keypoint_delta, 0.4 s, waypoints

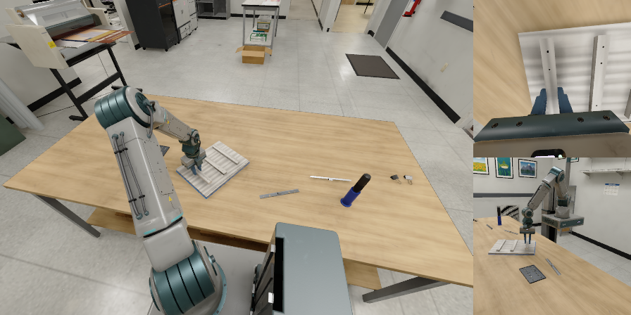R -198 736 602, 0 100 0, 68 0 73, 21. Base. Head -80 47. Camera 787, 0 73 68, 100 0 0

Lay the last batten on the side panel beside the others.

R502504503514501512486501482 B500500500
